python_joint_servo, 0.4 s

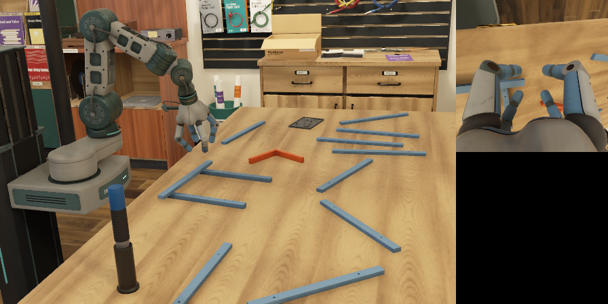R joints -83 76 -1 131 -20 42 -19, 363 290 843, 7 26 -96, 76 62 22, 60, tips 0 -39 157, 40 0 158, 0 40 158, -40 0 157. Torso joints 474. Base. Camera 1007 -1332 1400, -30 90 -32, 95 30 -5
arm.servo_j([-1.449, 1.329, -0.019, 2.287, -0.346, 0.740, -0.329])
arm.gripper.move(0.060)
arm.move_thumb(0.000, -0.039, 0.157)
arm.move_index(0.040, 0.000, 0.158)
arm.move_middle(0.000, 0.040, 0.158)
arm.move_ring(-0.040, 0.000, 0.157)
torso.move(0.474)
base.move(0.000, 0.000, 0.000)

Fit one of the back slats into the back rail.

arm.servo_j([-1.534, 1.329, 0.037, 2.241, -0.433, 0.647, 0.367])
arm.gripper.move(0.062)
arm.move_thumb(0.000, -0.040, 0.157)
arm.move_index(0.039, 0.000, 0.158)
arm.move_middle(0.000, 0.041, 0.158)
arm.move_ring(-0.039, 0.000, 0.157)
torso.move(0.472)
